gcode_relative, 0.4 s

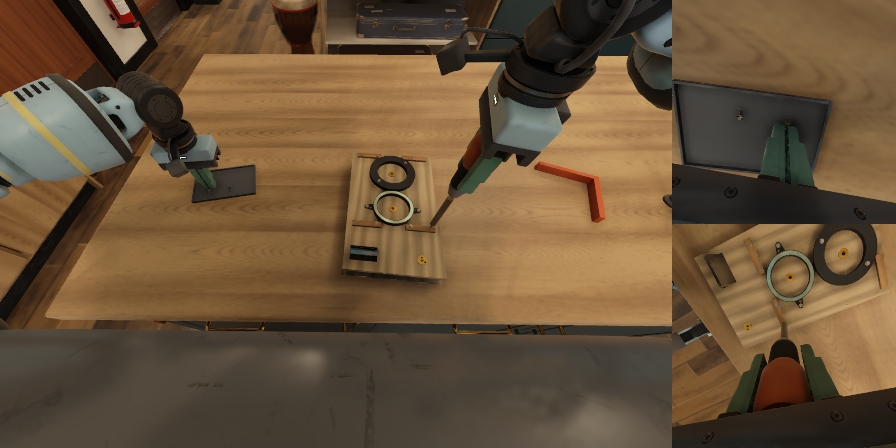R 449 -189 197, 1 3 -100, 97 -26 0, 37. L 578 312 15, 0 0 -100, -11 99 0, 2. Base. Camera 207 1 453, 51 1 -86, 1 -100 0

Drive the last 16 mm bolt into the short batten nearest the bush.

T1 G91 G1 X-0.5 Y0.8 Z-0.6 A0.0 B0.0 C0.0 S0.3
T2 G91 G1 X0.0 Y0.0 Z0.0 A0.0 B0.0 C0.0 S0.0
